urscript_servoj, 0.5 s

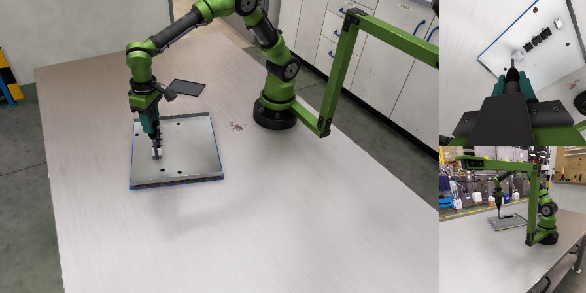R joints -6 32 -2 80 -22 81 26, 483 44 157, 0 0 -100, -71 -70 0, 30. Camera 634 802 752, -33 -66 -67, -90 44 0
servoj([-0.1091, 0.5582, -0.0309, 1.3927, -0.3793, 1.4135, 0.4592])
rq_move(175)

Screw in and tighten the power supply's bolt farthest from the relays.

servoj([-0.1097, 0.5622, -0.0307, 1.4031, -0.3735, 1.3938, 0.4680])
rq_move(255)
